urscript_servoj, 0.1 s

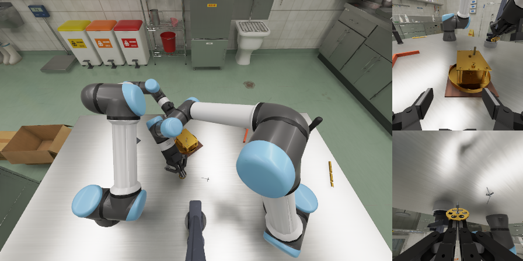R joints 53 29 87 73 79 9, 200 64 124, -56 -41 -72, 62 -79 -3, 1. L joints 4 46 76 58 50 17, 557 101 84, -73 -59 -34, -63 77 0, 85. Camera -86 -1 856, 60 -1 -80, -2 -100 0
servoj([0.9196, 0.5057, 1.5155, 1.2660, 1.3703, 0.1637]) # right
rq_move(251) # right
servoj([0.0631, 0.7960, 1.3258, 1.0098, 0.8801, 0.3052]) # left
rq_move(0) # left

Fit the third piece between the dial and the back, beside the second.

servoj([0.9128, 0.5150, 1.4967, 1.2319, 1.3664, 0.1626]) # right
rq_move(255) # right
